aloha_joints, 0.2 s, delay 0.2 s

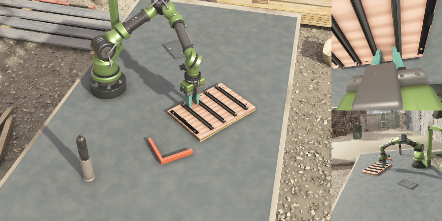R joints -46 61 -74 109 44 79 -40, 406 -35 31, 1 0 -100, -59 -81 -1, 31. Camera 716 -1380 1203, -23 71 -66, 96 29 -2
[-0.811, 1.067, -1.284, 1.896, 0.761, 1.381, -0.697, 0.33]

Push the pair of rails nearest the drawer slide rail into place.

[-0.811, 1.070, -1.282, 1.895, 0.762, 1.379, -0.696, 0.36]
